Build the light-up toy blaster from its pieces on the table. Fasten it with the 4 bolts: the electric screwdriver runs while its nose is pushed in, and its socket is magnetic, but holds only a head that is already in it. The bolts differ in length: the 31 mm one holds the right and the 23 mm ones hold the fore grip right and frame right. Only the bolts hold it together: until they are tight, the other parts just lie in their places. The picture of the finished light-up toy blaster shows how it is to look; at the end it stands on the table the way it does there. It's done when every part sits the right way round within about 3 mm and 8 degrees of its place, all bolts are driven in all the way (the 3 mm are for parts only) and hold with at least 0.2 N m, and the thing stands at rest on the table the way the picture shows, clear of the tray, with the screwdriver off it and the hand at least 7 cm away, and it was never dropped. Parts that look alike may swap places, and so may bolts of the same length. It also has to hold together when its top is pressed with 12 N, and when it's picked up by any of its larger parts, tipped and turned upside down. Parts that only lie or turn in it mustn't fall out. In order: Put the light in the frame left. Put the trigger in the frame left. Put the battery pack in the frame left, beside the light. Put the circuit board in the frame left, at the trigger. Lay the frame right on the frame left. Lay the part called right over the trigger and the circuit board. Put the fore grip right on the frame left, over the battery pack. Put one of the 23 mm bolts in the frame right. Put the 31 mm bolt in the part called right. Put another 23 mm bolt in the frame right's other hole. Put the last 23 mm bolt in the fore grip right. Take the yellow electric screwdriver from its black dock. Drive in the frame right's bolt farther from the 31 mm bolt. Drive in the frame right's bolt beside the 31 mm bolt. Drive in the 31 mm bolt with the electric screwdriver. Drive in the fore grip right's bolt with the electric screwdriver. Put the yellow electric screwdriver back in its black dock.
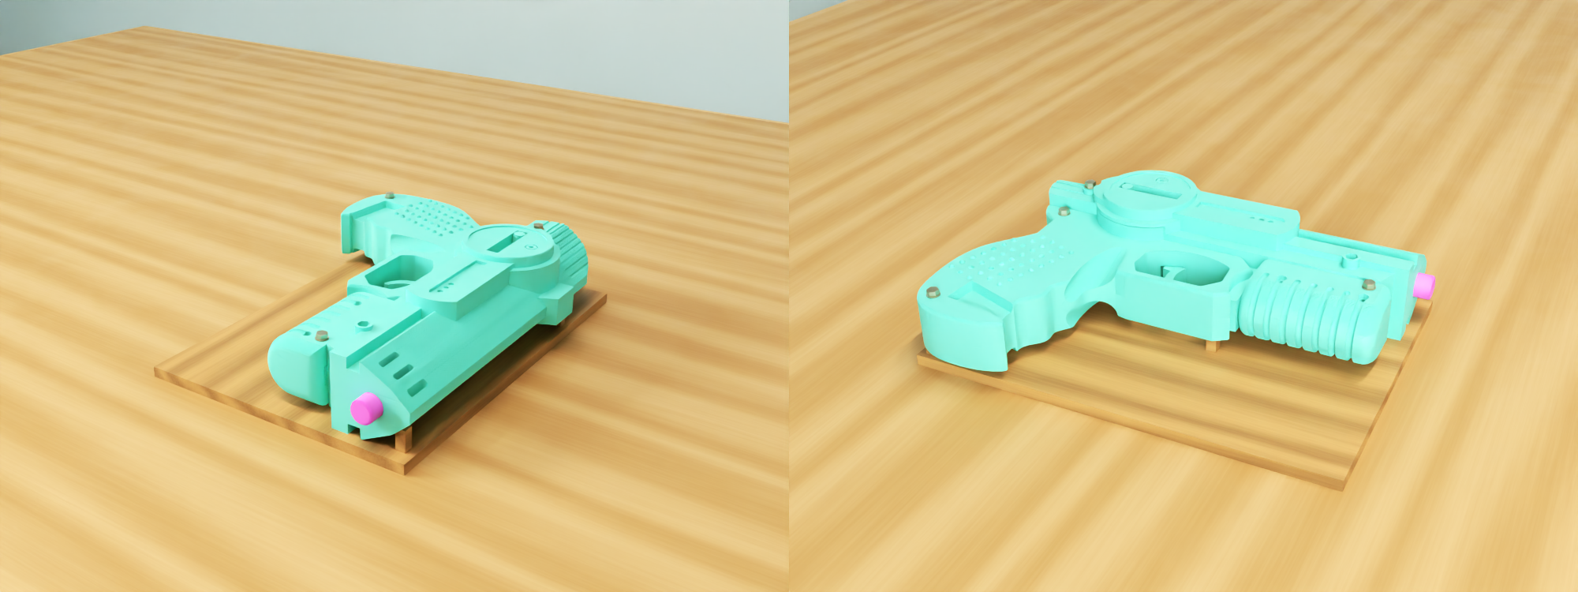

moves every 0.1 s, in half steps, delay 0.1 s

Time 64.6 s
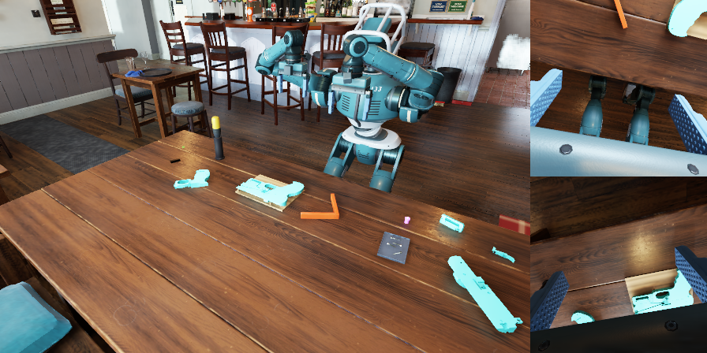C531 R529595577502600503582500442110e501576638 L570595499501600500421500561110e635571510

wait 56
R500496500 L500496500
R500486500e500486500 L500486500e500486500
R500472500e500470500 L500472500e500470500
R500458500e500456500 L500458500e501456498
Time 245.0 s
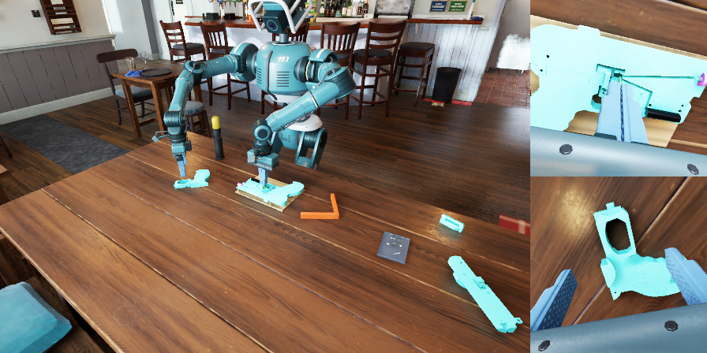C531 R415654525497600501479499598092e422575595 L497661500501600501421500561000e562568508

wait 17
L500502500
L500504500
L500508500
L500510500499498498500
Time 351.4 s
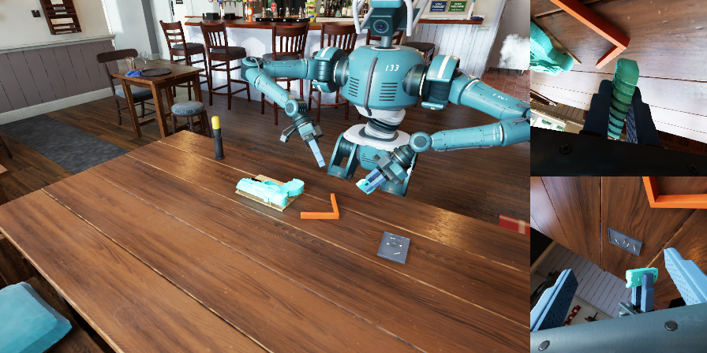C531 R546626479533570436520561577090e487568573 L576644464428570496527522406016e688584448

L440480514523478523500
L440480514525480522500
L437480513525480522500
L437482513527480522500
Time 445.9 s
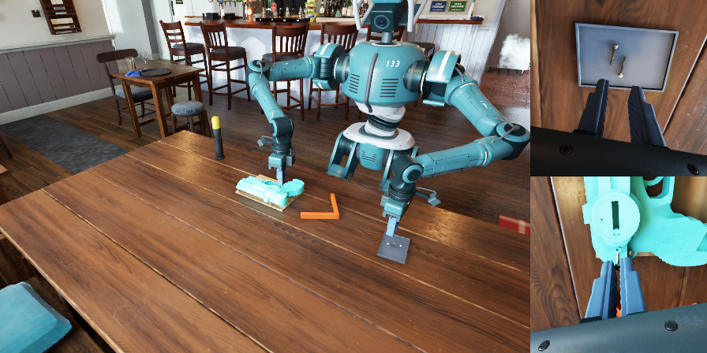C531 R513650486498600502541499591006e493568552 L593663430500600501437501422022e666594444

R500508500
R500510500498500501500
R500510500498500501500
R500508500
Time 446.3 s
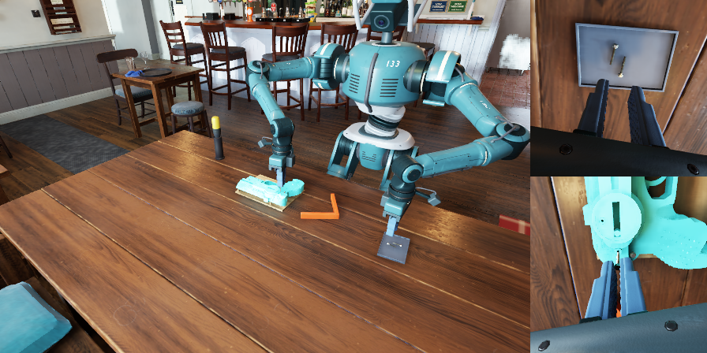C531 R513651486496600501541501591006e493569553 L593663430500600501437501422022e666594444

R500506500
R500508500
R500508500
R500500500
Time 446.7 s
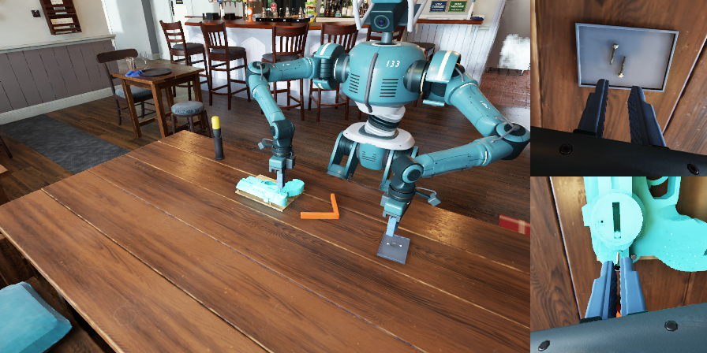C531 R513653486496600500541502591006e493570553 L593663430500600501437501422022e666594444

hold
hold
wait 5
R500502500
hold
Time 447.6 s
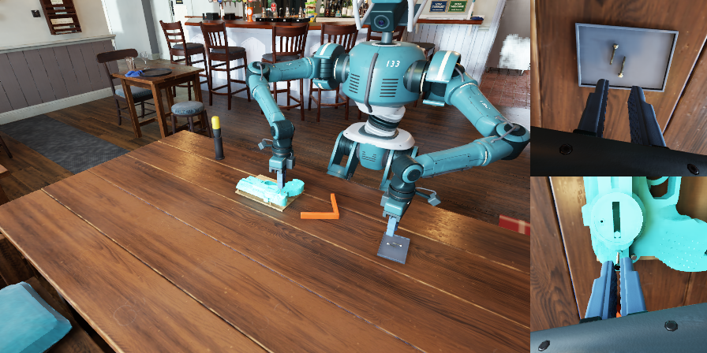C531 R513653486496600500541502591006e493570553 L593663430500600501437501422022e666594444

R502504499
hold
R501504498
hold
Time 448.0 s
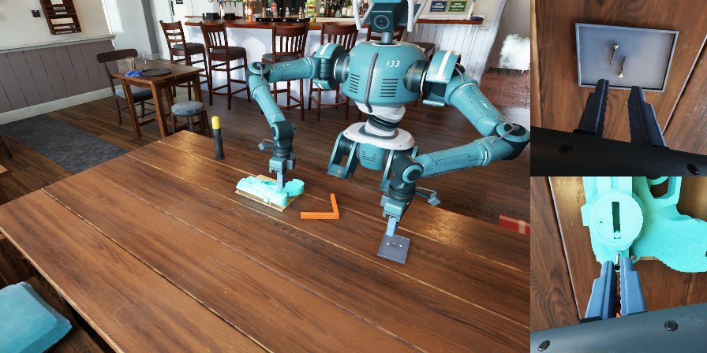C531 R514653486496600500541502591006e493570552 L593663430500600501437501422022e666594444

R500504500
hold
hold
hold
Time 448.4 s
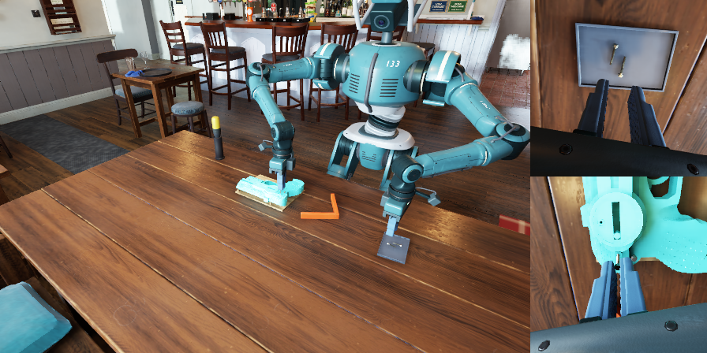C531 R514654486496600500541502591006e493570552 L593663430500600501437501422022e666594444

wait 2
Re497528511
hold
R500504500
R500506500
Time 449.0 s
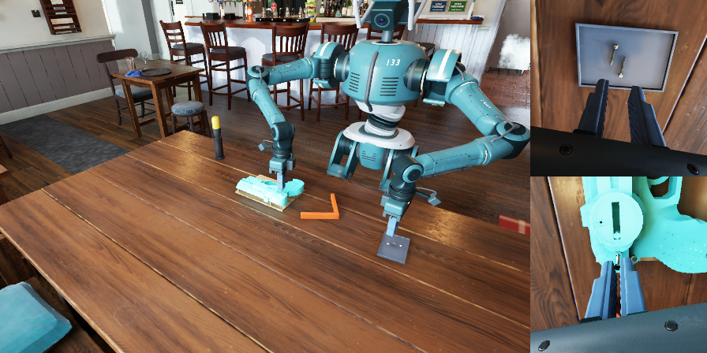C531 R514654486496600500541502591006e493574553 L593662430500600501437501422022e666593445

R500506500
R500506500
R500506500
R500506500
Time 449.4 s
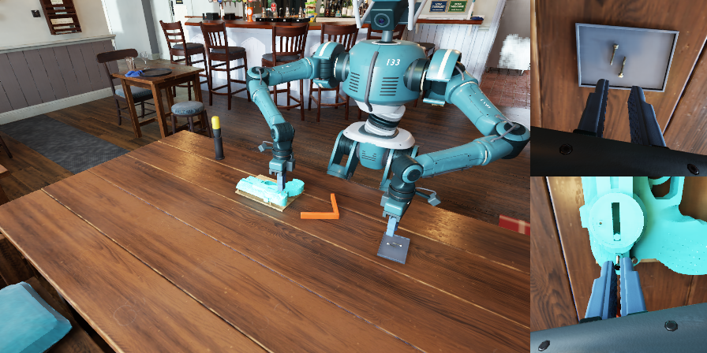C531 R514655486496600500541502591006e493575553 L593663430500600501437501422022e666594445

R500506500
R500506500
R500506500
R500506500
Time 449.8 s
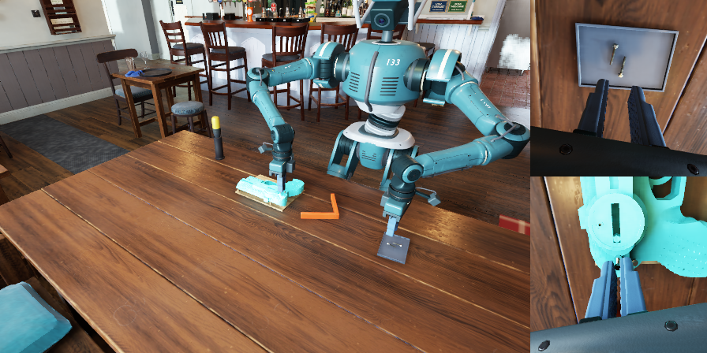C531 R513656486496600500541502591006e493575553 L593663430500600501437501422022e666594445

R500506500
R500506500
R500506500
R500506500
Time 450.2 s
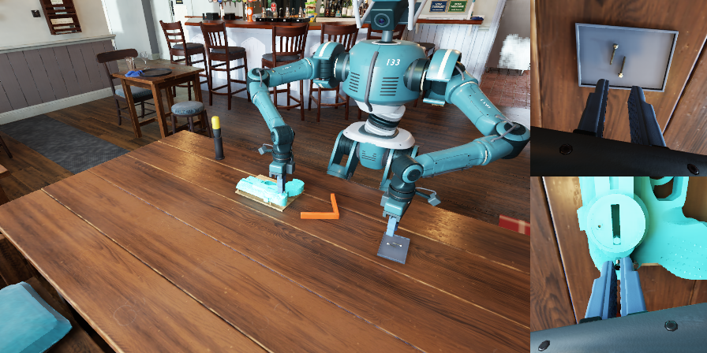C531 R513658486496600500541502591006e493576553 L593663430500600501437501422022e666594445

R500506500
R500504500
hold
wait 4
R502502499500500500514
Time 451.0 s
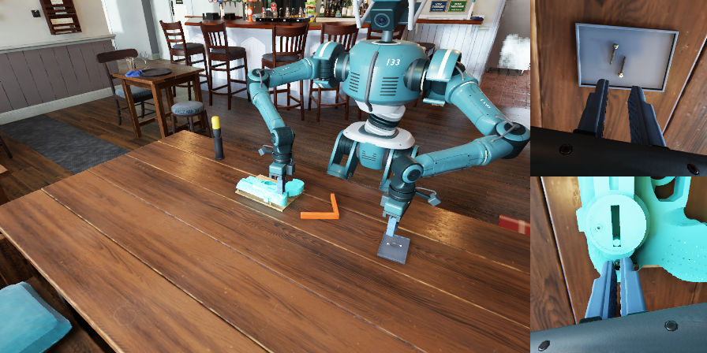C531 R513659486496600500541502591006e493576553 L593663430500600501437501422022e666594445

R502502499500500500507
hold
hold
hold
